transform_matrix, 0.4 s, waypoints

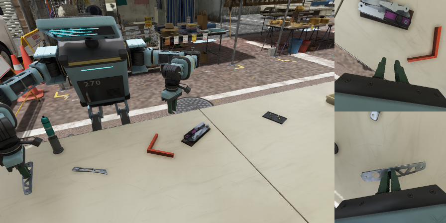R 630 -314 846, 0 0 -100, 97 26 0, 6. L 456 340 893, 0 0 -100, 53 -85 0, 24. Base. Camera 1272 64 1413, -82 25 -52, 31 95 -3
right matrix: -0.255 0.967 0.001 0.630 0.967 0.255 0.000 -0.314 0.000 0.001 -1.000 0.846; gripper: 0.006
left matrix: 0.848 0.530 0.003 0.456 0.530 -0.848 0.000 0.340 0.002 0.002 -1.000 0.893; gripper: 0.024
base: 0.000 0.000 0.000

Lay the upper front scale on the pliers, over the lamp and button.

right matrix: -0.256 0.967 0.002 0.630 0.967 0.256 0.000 -0.314 0.000 0.002 -1.000 0.846; gripper: 0.000
left matrix: 0.848 0.530 0.003 0.457 0.530 -0.848 0.000 0.340 0.003 0.002 -1.000 0.893
base: 0.000 0.005 0.000
